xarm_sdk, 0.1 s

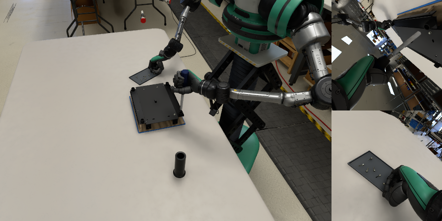R 344 -316 -2, 17 13 -98, 46 -89 -4, 0, tips 18 40 106, 19 53 107, 7 43 70, -10 40 63, -21 39 57. L 474 67 219, 90 -44 -7, 45 89 13, 0, tips 35 -64 103, 20 -38 67, 6 -37 67, -10 -33 63, -22 -31 60. Base. Camera 865 750 819, -36 -64 -68, -88 48 1
right.set_servo_cartesian([343.7, -316.3, -2.1, -177.9, -11.9, 26.9])
right.set_gripper_position(0)
right.move_thumb(18.0, 40.4, 105.5)
right.move_index(19.4, 53.4, 107.0)
right.move_middle(6.6, 43.3, 70.4)
right.move_ring(-10.1, 40.0, 62.7)
right.move_little(-20.8, 39.5, 56.5)
left.set_servo_cartesian([474.5, 67.2, 219.4, 117.5, 81.8, 91.0])
left.set_gripper_position(0)
left.move_thumb(35.0, -63.9, 102.6)
left.move_index(20.0, -38.0, 67.3)
left.move_middle(5.6, -36.9, 67.4)
left.move_ring(-9.7, -32.8, 62.6)
left.move_little(-21.8, -31.5, 60.0)
base.move(0.0, 0.0, 0.0)

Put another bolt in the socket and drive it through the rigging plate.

right.set_servo_cartesian([342.9, -315.8, 0.6, -177.7, -11.8, 26.9])
right.move_thumb(18.5, 43.2, 104.2)
right.move_index(20.0, 49.4, 105.4)
right.move_middle(6.6, 43.3, 67.4)
right.move_ring(-10.1, 40.0, 59.7)
right.move_little(-20.3, 40.3, 55.1)
left.set_servo_cartesian([474.7, 67.2, 219.6, 119.3, 81.7, 92.8])
left.move_thumb(34.6, -65.0, 101.7)
left.move_index(21.1, -45.0, 58.3)
left.move_middle(5.5, -46.8, 59.2)
left.move_ring(-11.2, -43.0, 51.9)
left.move_little(-22.2, -41.5, 46.1)
